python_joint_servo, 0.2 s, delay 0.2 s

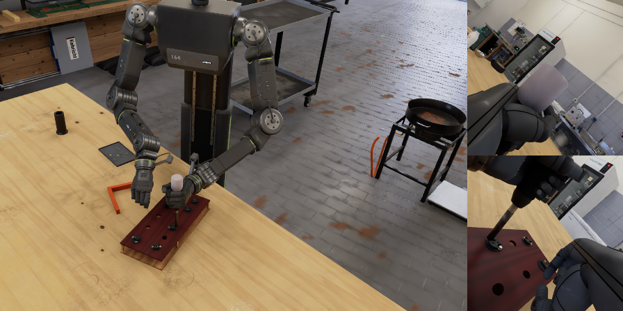R joints 26 9 -47 80 -5 -48 39, 579 -2 849, 25 6 -97, 93 26 26, 3, tips 15 29 90, 15 51 92, 6 37 62, -8 34 55, -18 33 50. L joints 29 23 -55 70 -106 -29 -128, 629 61 957, 54 -84 7, -83 -54 -12, 0, tips 30 -53 87, 17 -30 59, 5 -29 59, -8 -25 55, -17 -25 53. Torso joints 818. Base. Camera 1541 431 1787, -81 -14 -57, -22 97 8
right.servo_j([0.456, 0.164, -0.816, 1.394, -0.084, -0.830, 0.674])
right.gripper.move(0.003)
right.move_thumb(0.015, 0.029, 0.090)
right.move_index(0.015, 0.051, 0.092)
right.move_middle(0.006, 0.037, 0.062)
right.move_ring(-0.008, 0.034, 0.055)
right.move_little(-0.018, 0.033, 0.050)
left.servo_j([0.501, 0.394, -0.967, 1.215, -1.851, -0.510, -2.237])
left.gripper.move(0.000)
left.move_thumb(0.030, -0.053, 0.087)
left.move_index(0.017, -0.030, 0.059)
left.move_middle(0.005, -0.029, 0.059)
left.move_ring(-0.008, -0.025, 0.055)
left.move_little(-0.017, -0.025, 0.053)
torso.move(0.818)
base.move(0.000, 0.000, 0.000)

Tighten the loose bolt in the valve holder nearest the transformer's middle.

right.gripper.move(0.002)
right.move_little(-0.018, 0.033, 0.049)
left.servo_j([0.509, 0.384, -0.964, 1.222, -1.842, -0.490, -2.252])
left.move_thumb(0.028, -0.055, 0.085)
left.move_index(0.018, -0.039, 0.047)
left.move_middle(0.004, -0.037, 0.049)
left.move_ring(-0.008, -0.035, 0.044)
left.move_little(-0.017, -0.034, 0.037)
